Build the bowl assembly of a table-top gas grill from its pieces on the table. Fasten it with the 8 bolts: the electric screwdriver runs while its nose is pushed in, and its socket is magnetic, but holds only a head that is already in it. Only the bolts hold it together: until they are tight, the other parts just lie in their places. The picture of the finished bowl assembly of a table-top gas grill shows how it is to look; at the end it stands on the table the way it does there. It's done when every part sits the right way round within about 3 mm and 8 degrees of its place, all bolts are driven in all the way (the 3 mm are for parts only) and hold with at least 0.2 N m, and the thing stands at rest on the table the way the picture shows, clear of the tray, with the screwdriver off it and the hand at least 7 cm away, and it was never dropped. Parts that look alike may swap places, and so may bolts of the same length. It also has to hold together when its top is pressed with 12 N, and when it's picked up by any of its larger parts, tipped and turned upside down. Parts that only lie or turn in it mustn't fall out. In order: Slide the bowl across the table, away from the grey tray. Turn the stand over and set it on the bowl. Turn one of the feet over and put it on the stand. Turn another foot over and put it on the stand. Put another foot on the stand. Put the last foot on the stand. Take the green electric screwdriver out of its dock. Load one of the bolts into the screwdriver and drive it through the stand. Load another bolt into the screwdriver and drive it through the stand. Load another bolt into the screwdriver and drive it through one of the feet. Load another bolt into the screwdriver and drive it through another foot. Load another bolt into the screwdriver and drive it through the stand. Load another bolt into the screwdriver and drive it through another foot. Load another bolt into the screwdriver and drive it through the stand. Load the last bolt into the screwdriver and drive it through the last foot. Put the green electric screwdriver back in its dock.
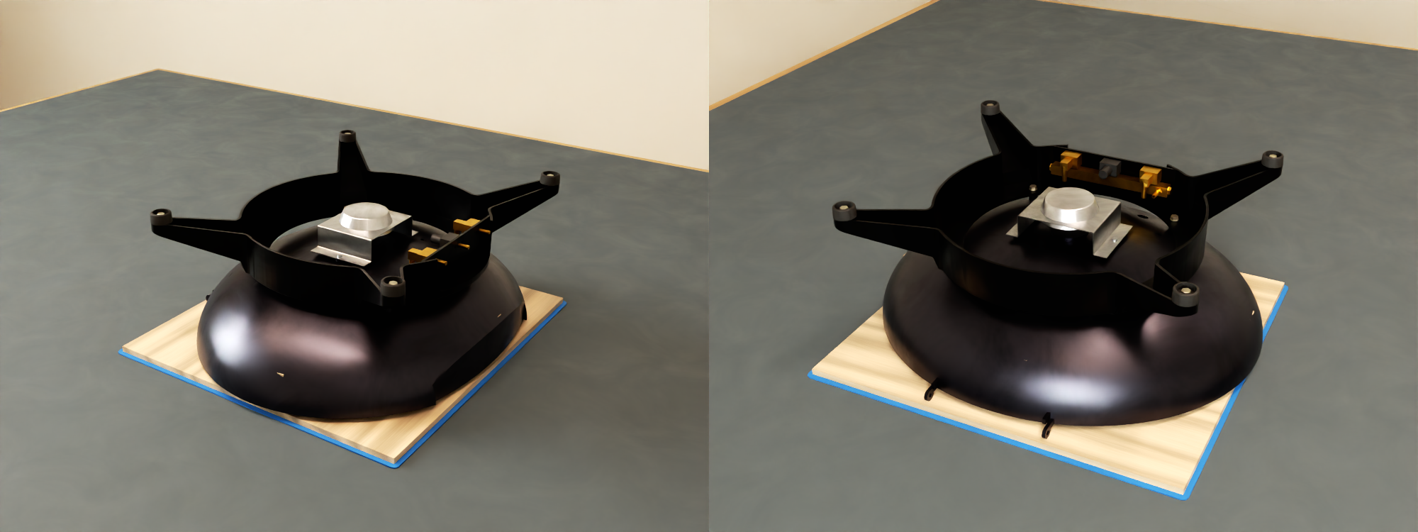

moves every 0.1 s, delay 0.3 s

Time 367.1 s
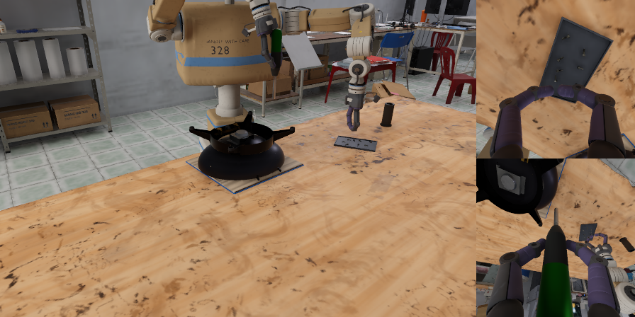C526 R528560545529594481555500583026t500479646i500521646e453493564 L604627564500600500498500400004t500511630i500490630e616530611

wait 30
L499502501e496500495
Re502501501 L499507502
L499513502e496508494
Ri500461479e502505503 L499519503
L498515500e495508493
Re502505502 L498516503
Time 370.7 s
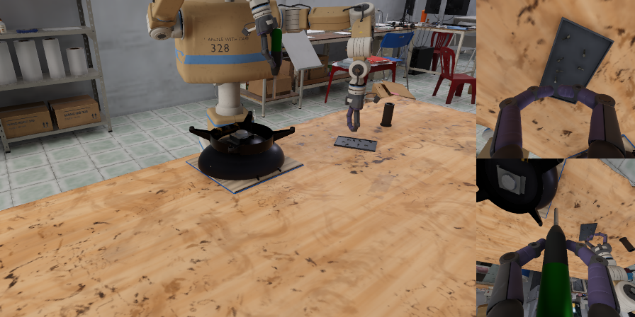C526 R528559545529594481555500583026t500479646i500521646e453492563 L605627564500600499498499400004t500511630i500490630e615530610

L498507499
L499507502
L499501499
L499502501
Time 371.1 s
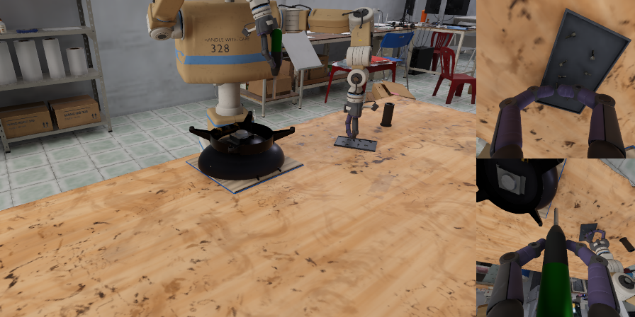C526 R528560545529594481555500583026t500479646i500521646e453492563 L604635565500600500498500400004t500511630i500490630e615534609

hold
L499500501i500499501
hold
hold
